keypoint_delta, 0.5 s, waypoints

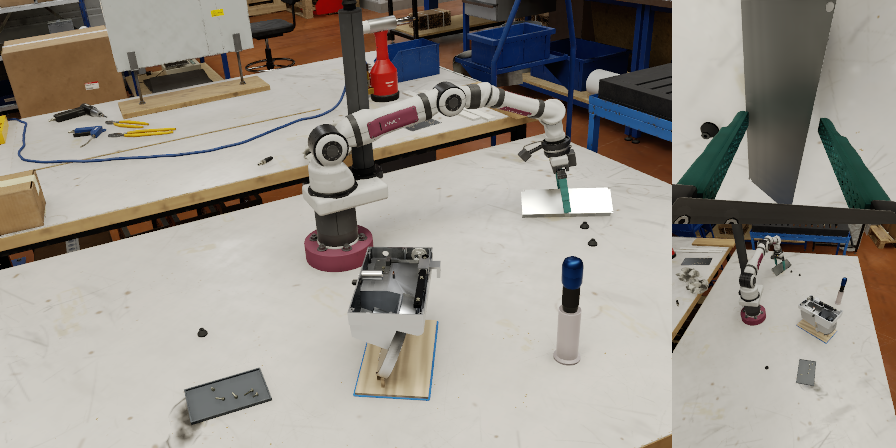R 519 787 1584, 17 98 -4, 16 1 99, 74. Camera 818, -4 45 89, 99 10 0

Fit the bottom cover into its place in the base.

R499503498503502512500499492
